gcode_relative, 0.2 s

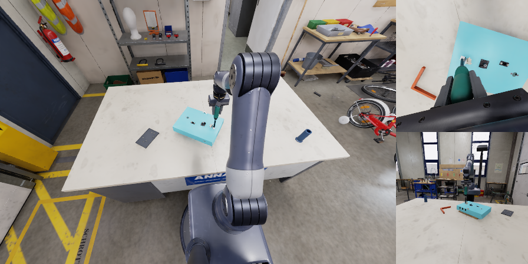R 570 -26 218, -1 0 -100, -1 100 0, 31. Base. Head -6 54. Camera 14 146 801, 58 -6 -81, -10 -99 0

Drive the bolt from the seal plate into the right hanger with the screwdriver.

G91 G1 X0.0 Y-0.1 Z-0.3 A0.0 B0.0 C0.0 S1.1
